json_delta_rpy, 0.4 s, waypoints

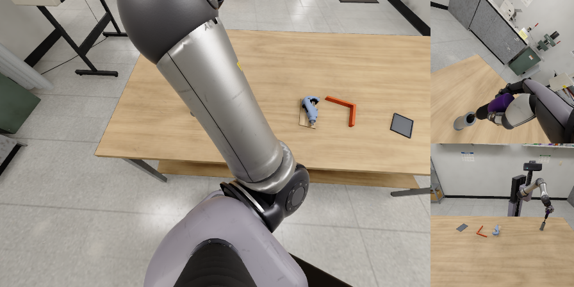R 494 -248 263, -8 7 -99, 71 70 0, 26, tips 13 18 105, 21 56 105, 6 58 105, -8 36 47. Base. Head -40 64. Camera 99 -41 560, 34 -28 -90, -64 -77 0

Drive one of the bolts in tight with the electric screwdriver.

{"arm": {"position": {"x": -3.6, "y": -3.3, "z": 39.5}, "rotation": {"roll": 0.1, "pitch": 0.0, "yaw": -1.5}, "grip": 0.14, "thumb": {"thumb_x": 3.1, "thumb_y": 29.9, "thumb_z": -11.4}, "index": {"index_x": -2.5, "index_y": -15.5, "index_z": -5.0}, "middle": {"middle_x": -1.1, "middle_y": -15.1, "middle_z": -6.0}, "ring": {"ring_x": 0.0, "ring_y": -0.7, "ring_z": 0.6}}}
